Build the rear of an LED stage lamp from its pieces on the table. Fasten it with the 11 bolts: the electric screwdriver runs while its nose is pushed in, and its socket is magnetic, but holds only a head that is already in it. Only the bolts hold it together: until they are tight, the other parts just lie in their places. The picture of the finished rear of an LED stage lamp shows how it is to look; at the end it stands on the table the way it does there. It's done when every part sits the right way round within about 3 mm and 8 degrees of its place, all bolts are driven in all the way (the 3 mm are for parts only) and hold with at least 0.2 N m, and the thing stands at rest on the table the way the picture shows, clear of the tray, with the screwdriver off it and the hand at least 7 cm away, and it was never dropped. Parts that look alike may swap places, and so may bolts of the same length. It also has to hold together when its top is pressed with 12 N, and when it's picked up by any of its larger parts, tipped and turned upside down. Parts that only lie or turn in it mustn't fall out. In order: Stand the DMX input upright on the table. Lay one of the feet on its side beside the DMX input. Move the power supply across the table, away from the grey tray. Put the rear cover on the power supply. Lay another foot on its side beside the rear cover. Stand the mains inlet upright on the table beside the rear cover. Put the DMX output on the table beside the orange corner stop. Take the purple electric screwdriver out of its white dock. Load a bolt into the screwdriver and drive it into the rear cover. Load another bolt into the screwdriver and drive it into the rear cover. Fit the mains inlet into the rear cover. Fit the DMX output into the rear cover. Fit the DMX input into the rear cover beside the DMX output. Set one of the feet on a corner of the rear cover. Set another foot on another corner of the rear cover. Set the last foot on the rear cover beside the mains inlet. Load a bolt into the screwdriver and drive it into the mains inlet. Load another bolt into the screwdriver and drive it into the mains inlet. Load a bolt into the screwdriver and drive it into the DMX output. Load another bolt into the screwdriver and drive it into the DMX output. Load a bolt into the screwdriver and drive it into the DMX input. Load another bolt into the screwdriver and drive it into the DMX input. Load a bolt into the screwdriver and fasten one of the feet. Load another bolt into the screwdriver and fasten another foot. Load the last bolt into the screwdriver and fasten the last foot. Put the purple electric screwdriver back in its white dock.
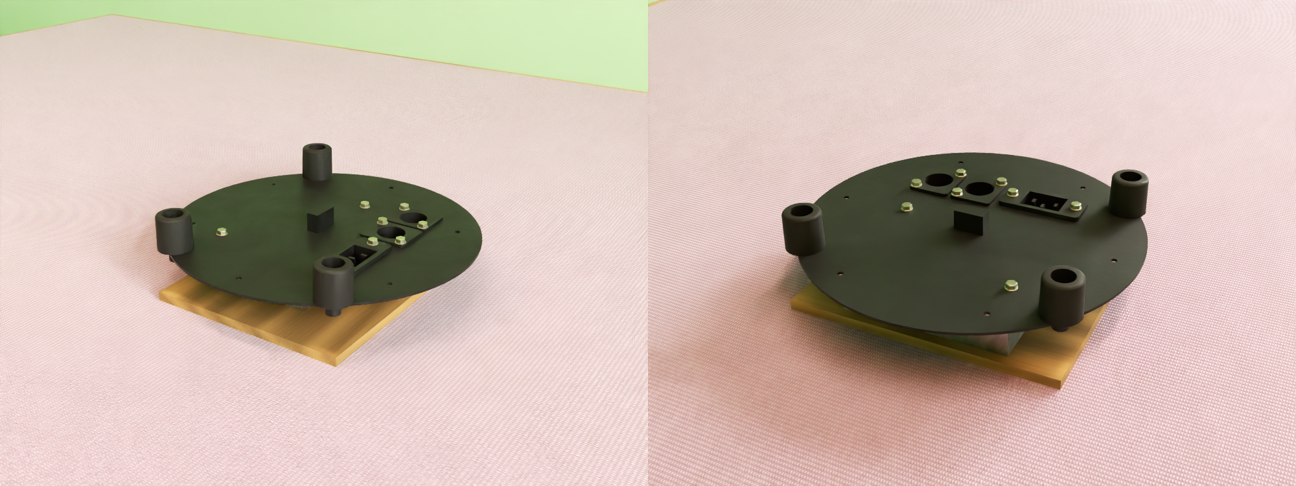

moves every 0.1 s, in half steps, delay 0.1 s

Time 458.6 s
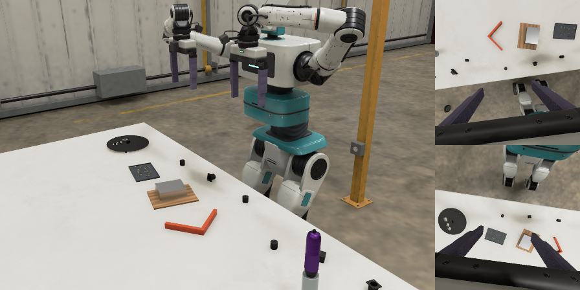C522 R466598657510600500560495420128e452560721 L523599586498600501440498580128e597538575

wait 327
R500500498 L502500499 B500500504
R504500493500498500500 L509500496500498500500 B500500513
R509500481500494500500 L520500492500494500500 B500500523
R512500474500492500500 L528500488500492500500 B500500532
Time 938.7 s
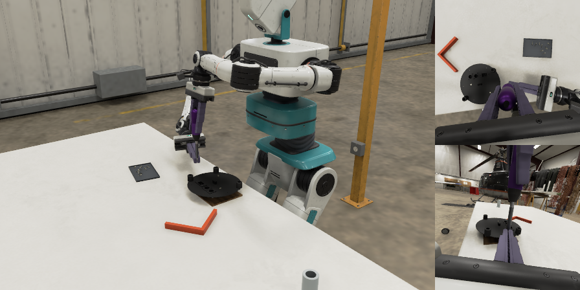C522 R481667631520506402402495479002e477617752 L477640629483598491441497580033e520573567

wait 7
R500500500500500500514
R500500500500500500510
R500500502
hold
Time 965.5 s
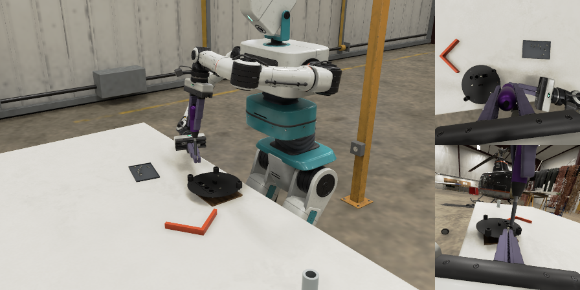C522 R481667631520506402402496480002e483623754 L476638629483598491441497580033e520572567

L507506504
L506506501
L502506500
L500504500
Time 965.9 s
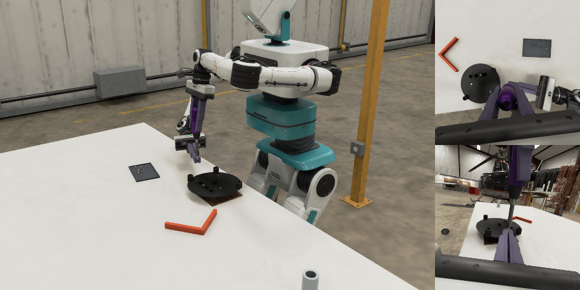C522 R481667631520506402402496480002e483623754 L477639629483598491441497580033e520573567

hold
R500498500
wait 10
L502504500
L501508502
L500512502
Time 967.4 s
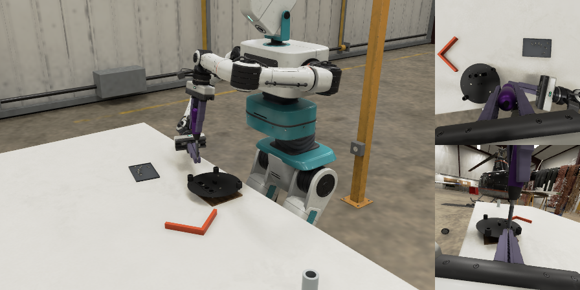C522 R481667631520507402402496480002e483623754 L477640629483598491441497580033e520573567

L500512500
L502512500
L501510502
L501508502
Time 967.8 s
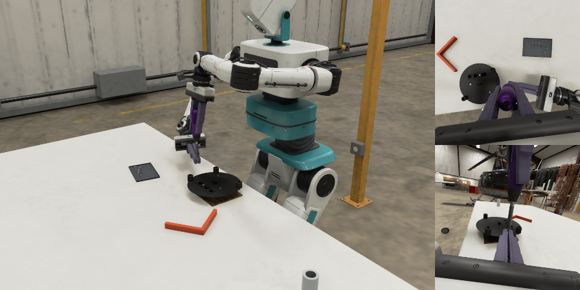C522 R481668631520507402402496480002e483623755 L477641630483598491441497580033e520573567

hold
L500506500
hold
hold
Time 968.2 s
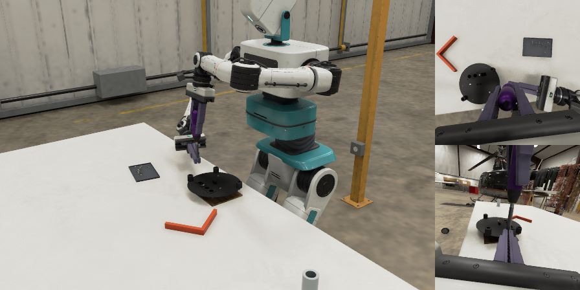C522 R481668631519507402402496480002e483623755 L477642630483598491441497580033e520574567

hold
L502502500
L502498500
L502496500
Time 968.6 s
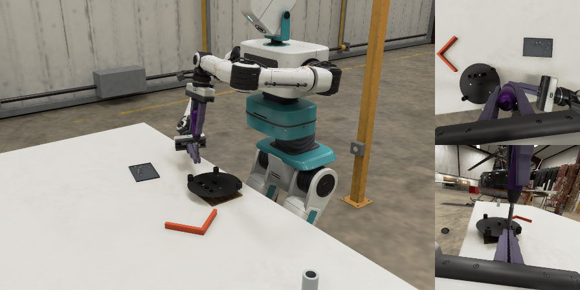C522 R481667631520507402402496480002e483623754 L477641629483598491441497580033e520573567

L500498502
L500500502
L500500502
hold
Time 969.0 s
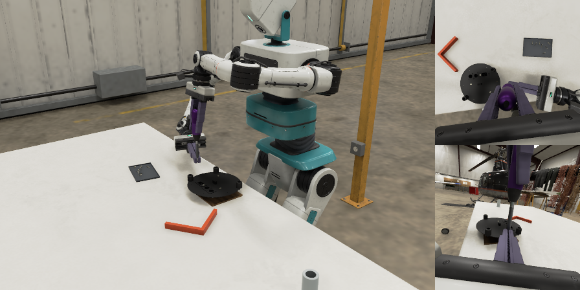C522 R481667631520506402402496480002e483623754 L477640629483598491441498580033e520573567

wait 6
R500500500500500500514
R500500500500500500510
hold
R500498502
hold
hold
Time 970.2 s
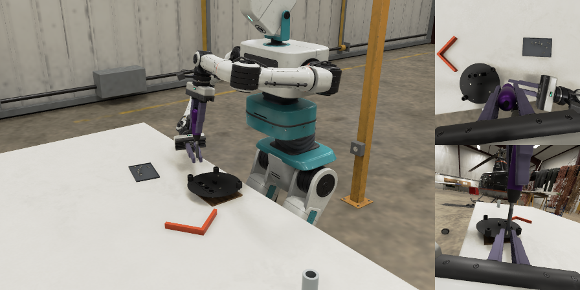C522 R481667631520506402402496480012e483623755 L477641630483598491441497580033e520573567

hold
R499504504
R498504508
R497506514
R495506519
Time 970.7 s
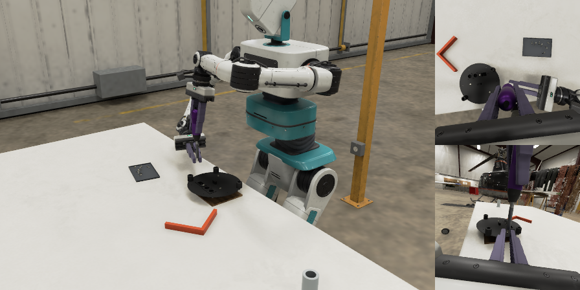C522 R480668633520506402402496480012e484622755 L477641630483598491441497580033e520573567

R496504516
hold
hold
hold
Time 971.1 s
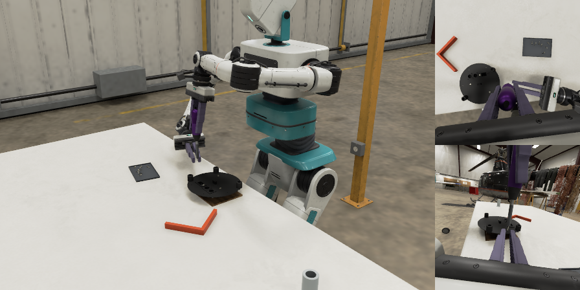C522 R480668635520506402402496480012e484622756 L477641630483598491441497580033e520573567

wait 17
R497500503500500500497 L501498496
R490502514505500497506 L501500478
R480502522514500493500 L502504457
R461506516530504485500 L504506439
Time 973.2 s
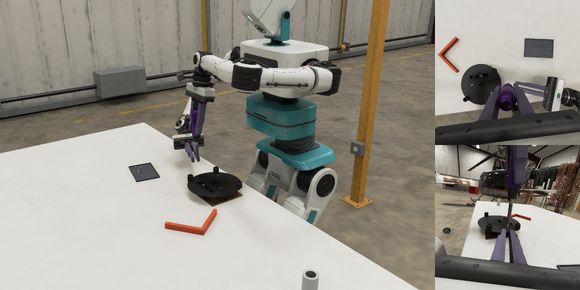C522 R477668638520513403402502480008e483618757 L477642623483598491441497581033e522574563

R446512510546508478500 L507506428
R440512509551512477500 L507506428
R440510509551516477500 L506504432500498498500
R444510509548520479500 L506506442
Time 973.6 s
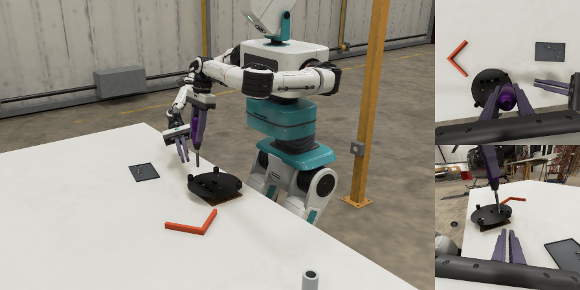C522 R465670638517542411403522492008e473606755 L478643609483598492440497580033e530575551

R442510509548522480500 L503512460
R440510510547522482500 L502518476
R433512513551528483500 L498518489
R428512518555534484500e457472449 L499516498
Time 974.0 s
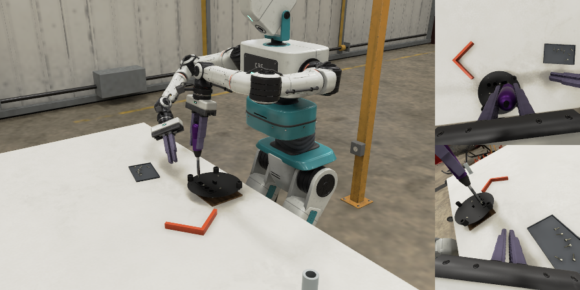C522 R451672639510570429408533520008e465600748 L479647603484598491440497580033e533577547

R428510518557538487500 L498510500
R430506518558540491500
R430504518557542495500
R428504518554544498500
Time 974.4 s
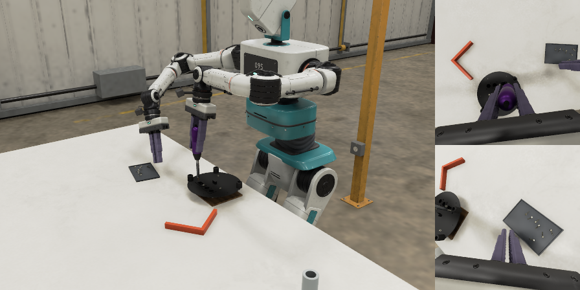C522 R432674641499595469424520562008e456595733 L478648603484598491440497580033e533578547

R432506517553546502500
R441508517550544506500
R460514511534530506500
R478522505514512503500
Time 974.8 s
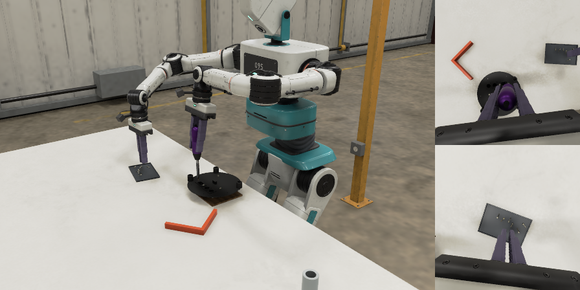C522 R420677643492600499443496582008e450593714 L478648602484598491440497580033e533578547

R491528502
R500524500
R502514500
hold
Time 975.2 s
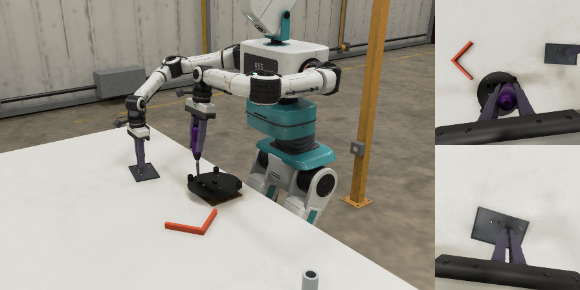C522 R419682643491600500444495583008e450595712 L478648603484598491440497580033e533578547

hold
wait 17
L498502501
L498506501
L498508500
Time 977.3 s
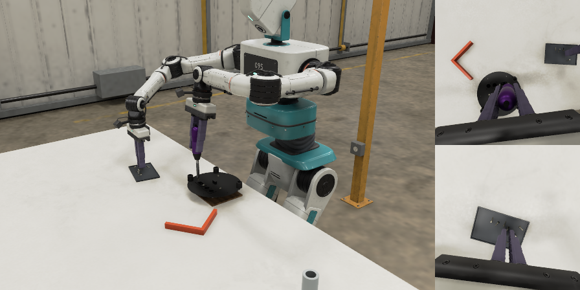C522 R419682643491600500444495583008e450595712 L478649603484598491440497580033e533578548

L500506500
hold
hold
hold
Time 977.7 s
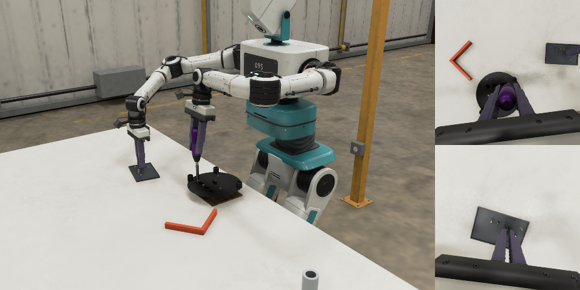C522 R419682643491600500444495583008e450595712 L478650603484598491440497580033e533579548

hold
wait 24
L500500500
L502504500
L502504500
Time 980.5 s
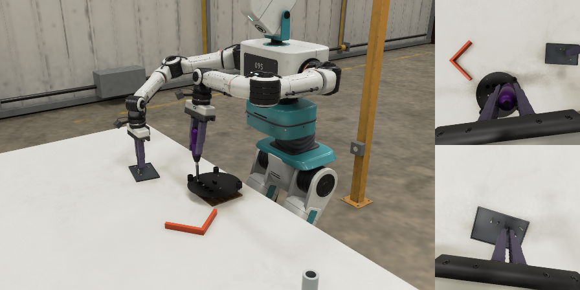C522 R419682643491600500444495583008e450595712 L478651603484598491440497580033e533579548

L502502500
L500502500
L502504500
hold
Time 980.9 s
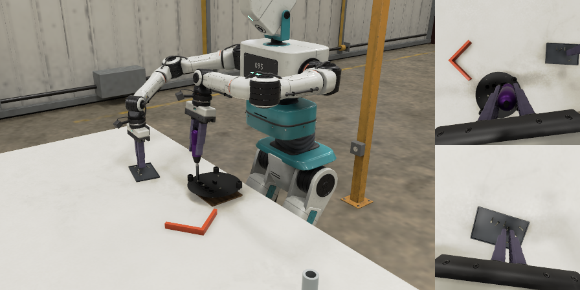C522 R419682643491600500444495583008e450595712 L478651603484598491440497580033e533580547

hold
hold
hold
hold
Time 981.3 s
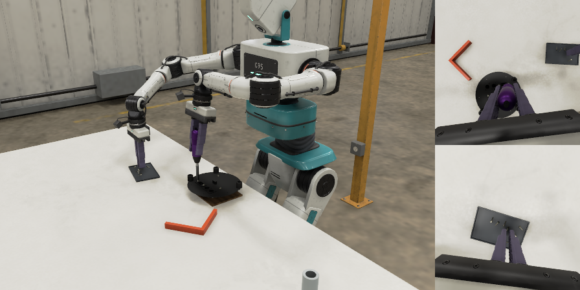C522 R419682643491600500444495583008e450595712 L478651603483598491440497580033e533580547

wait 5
R500500498500502500500
R502508499502510500500
R505514497501520502500 L500506500
R505516497500518502500 L500508500
R502514500500508500500 L500508500
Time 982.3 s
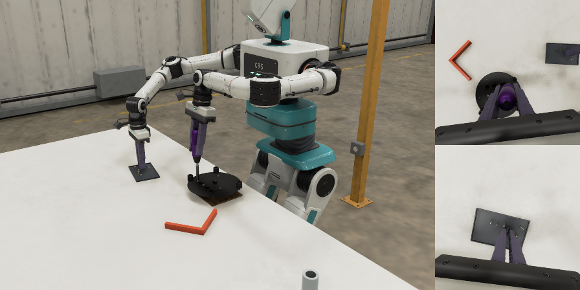C522 R419684643491600502453494588008e450596712 L478652603484598491440497580033e533580548

R500510500 L502508500
L500508500
hold
hold
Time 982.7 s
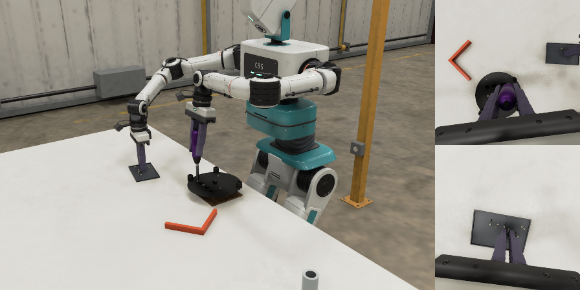C522 R419685643491600502454494589008e450597711 L478652603484598491440497580033e533580548

hold
R498500501500500500492
hold
hold
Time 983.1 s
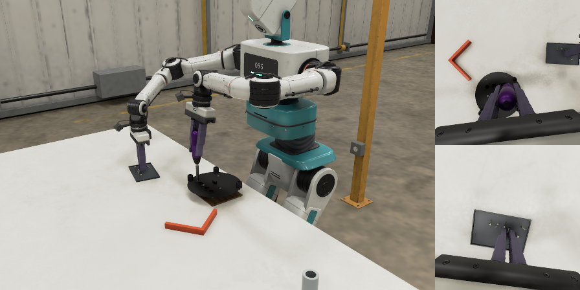C522 R419685643491600502454494589002e450597711 L478652603484598491440497580033e533580548

L502508500
hold
hold
hold
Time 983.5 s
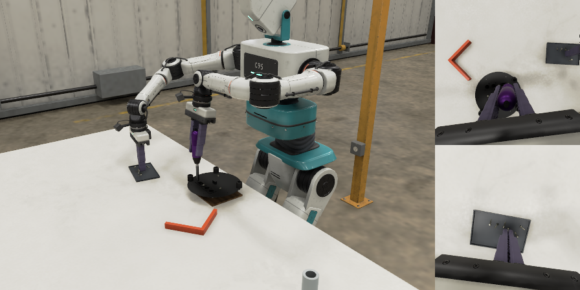C522 R419685643491600502454494589002e450597711 L478652603484598491440497580033e533580548

L502508500
hold
hold
L500508500
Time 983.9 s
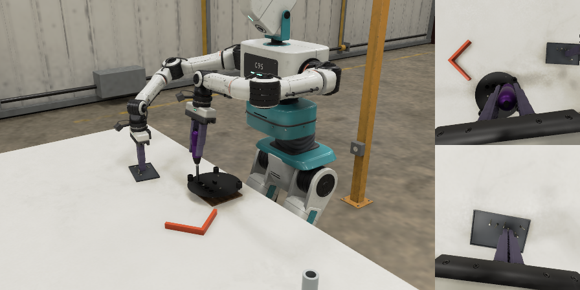C522 R419685643491600502454494589002e450597711 L478652603483598491440497580033e533580548

hold
L502508500
L502510500
hold
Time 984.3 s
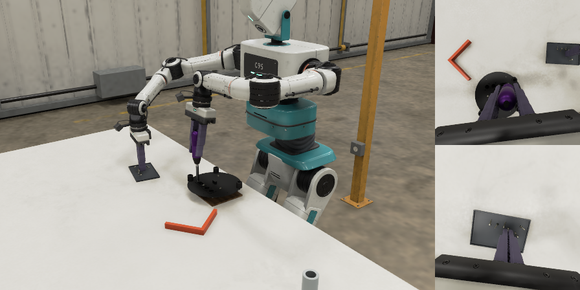C522 R419685643491600502454494589002e450597711 L478653603483598491440497580033e533580548

hold
L500508500
L500510500
hold
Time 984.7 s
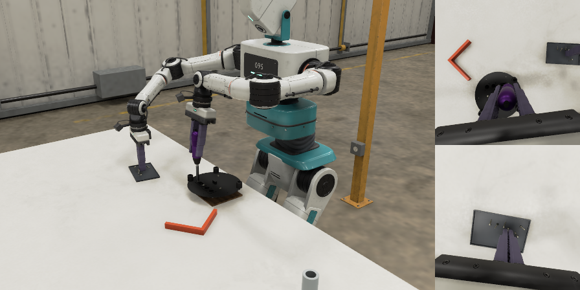C522 R419685643491600502454494589002e450597711 L478653603484598491440497580033e532580548

hold
L500510500
hold
L500510500
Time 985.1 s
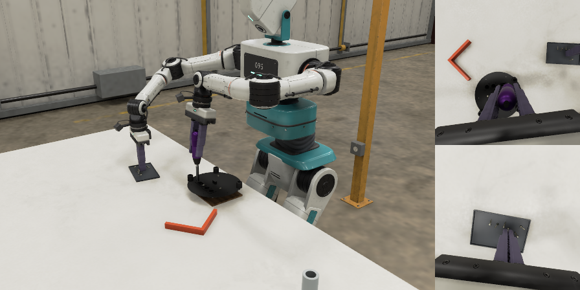C522 R419685643491600502454494589002e450597711 L478653603484598491440497580033e532581548

hold
hold
L500512502
hold
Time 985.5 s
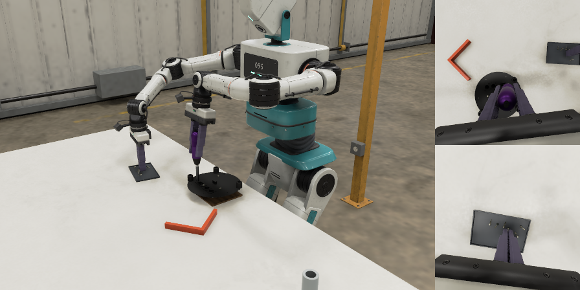C522 R419685643491600502454494589002e450597711 L478653603484598491440497580033e532581548

R500502498
hold
L500512500
hold
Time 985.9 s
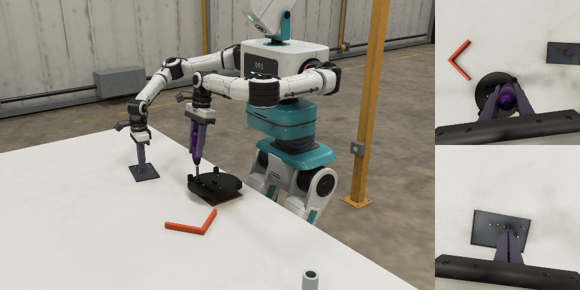C522 R419685643491600502454494589002e450597711 L478653603484598491440498580033e532581548

L500512500
hold
hold
hold
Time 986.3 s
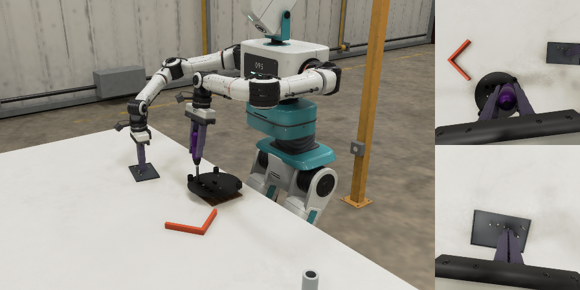C522 R419685643491600502454494589002e450597711 L478653603484598491440498580033e532581548

hold
hold
hold
hold
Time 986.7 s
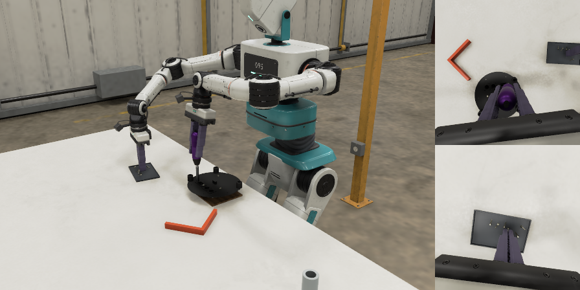C522 R419685643491600502454494589002e450597711 L478653603484598491440497580033e532581548

hold
hold
hold
hold
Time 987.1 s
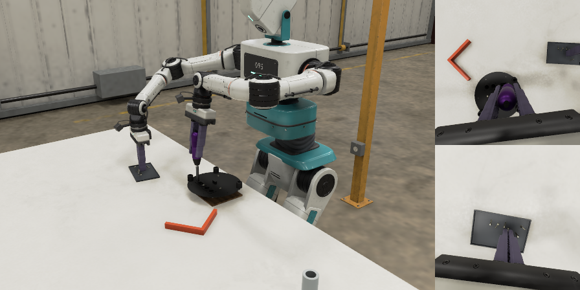C522 R419685643491600502454494589002e450597711 L478654603484598491440498580033e532581548

hold
hold
hold
hold
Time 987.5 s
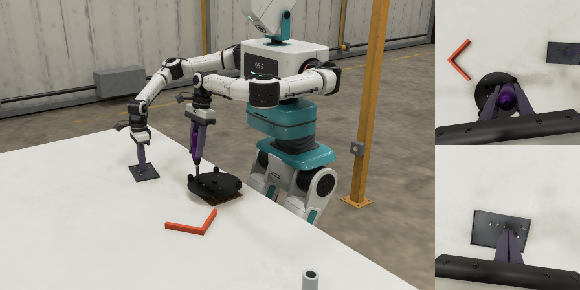C522 R419685643491600502454494589002e450597711 L478654603484598491440498580033e532581548

hold
hold
hold
hold
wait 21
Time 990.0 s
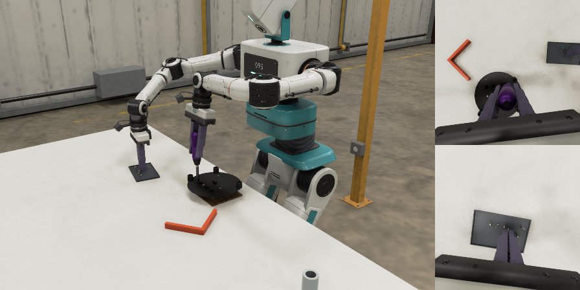C522 R419685643491600502454494589002e450597711 L478654603484598491440498580033e532581548

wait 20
R500494502
R501480502
R509470496494494499500
R532472485477476494500
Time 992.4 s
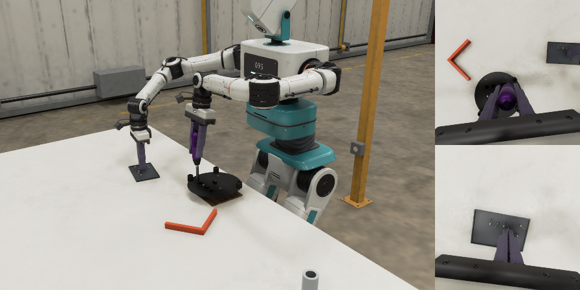C522 R420682643491600501453495588002e450595713 L478654603484598491440498580033e532581548

R553480478461462493500
R567490477452456495500
R571492476449454498500
R574490474448456504500
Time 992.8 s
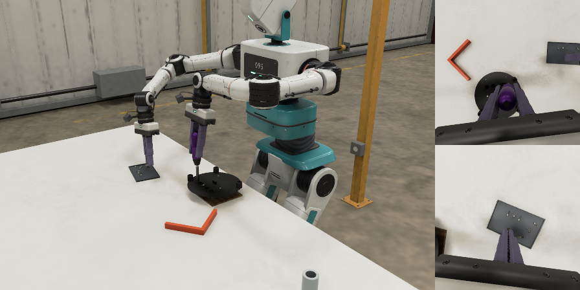C522 R433677639498595470430520569002e455597732 L478654603484598491440498580033e532581548

R572488474445456507500
R572486474444458509500
R570484475443462513500 L500506500
R565484478447468516500 L500492500
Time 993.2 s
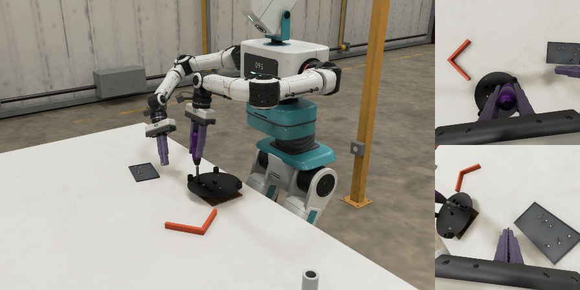C522 R450673636508575435412535530002e464601746 L478654603484598491440498580033e532581548

R560486481448472519500 L500478502
R560486481450474521500 L499468512
R558484481449478523500 L496454524
R560484481449480525500 L495456538
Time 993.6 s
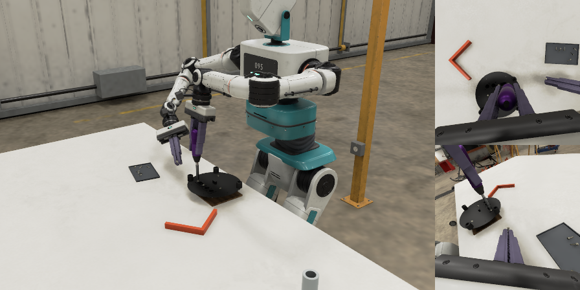C522 R464670633514547413404527498002e472608753 L478648605484598492440497580033e531577549

R559484483448482527500 L493460554
R557484487450486527500 L493462566500500502500
R550486489456492522500 L491460574500502502500
R537490492467496517500 L491464572
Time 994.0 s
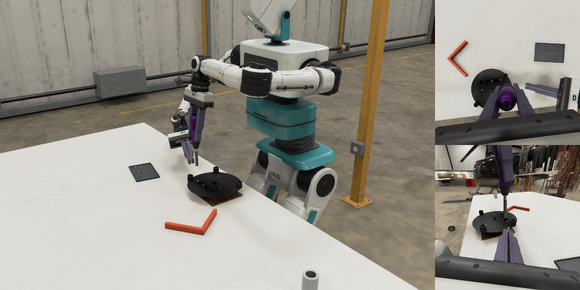C522 R479667631519511403402501481002e483622755 L476638619483598491441497580033e524572560

L494478558
R504500499497498503500 L497492538
L500506518
R502500500500500500500 L501512504
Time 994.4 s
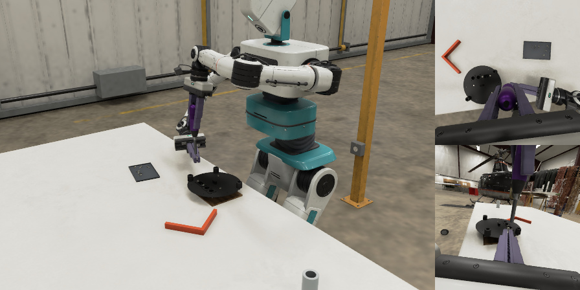C522 R481667631520505402402495480002e486625755 L475636629483598491441497580033e520571567

hold
hold
hold
hold
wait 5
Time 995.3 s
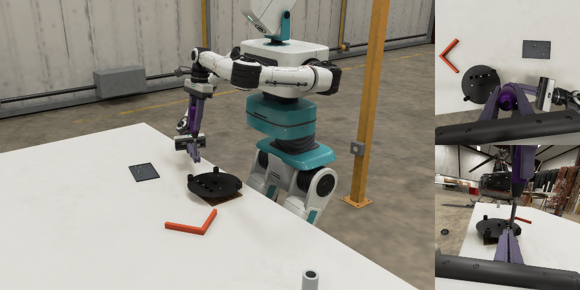C522 R481667631520505402402496480002e486625755 L475637629483598491441497580033e520572567

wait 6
L501500502
L505502503
L507504506
L505504503
L503504503
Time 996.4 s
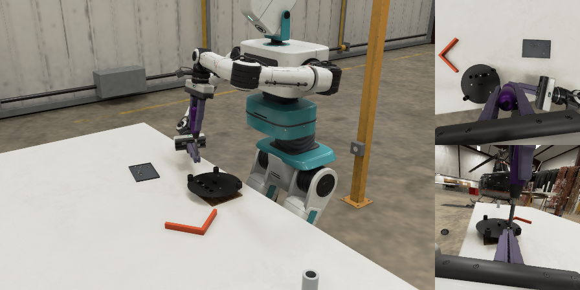C522 R481667631520505402402496480002e486625755 L476638629483598491441497580033e520572567

L502504500
L502504500
R500498500
hold
